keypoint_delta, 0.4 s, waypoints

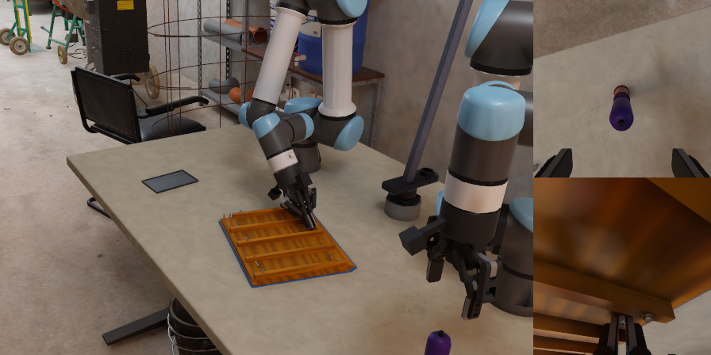R 141 750 1344, 44 80 -41, 68 0 73, 6. L 286 493 683, 0 100 0, -30 0 95, 84. Camera 1547, 2 43 90, 100 -4 0

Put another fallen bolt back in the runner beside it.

R516445486478519520473519512 L500500500
